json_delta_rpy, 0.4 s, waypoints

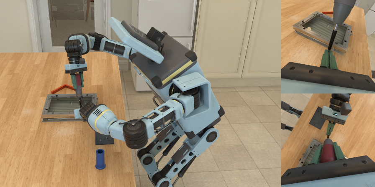R 510 -147 237, 0 34 -94, 88 45 16, 35. L 511 -87 97, -1 -82 -58, -100 0 1, 2. Base. Camera 808 1388 1043, -35 -81 -48, -93 38 4

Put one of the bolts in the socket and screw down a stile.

{"right": {"position": {"x": 0.3, "y": 0.4, "z": 1.0}, "rotation": {"roll": -1.5, "pitch": 8.2, "yaw": -22.9}, "grip": 0.22}, "left": {"position": {"x": -0.2, "y": 0.1, "z": 0.1}, "grip": 0.03}}
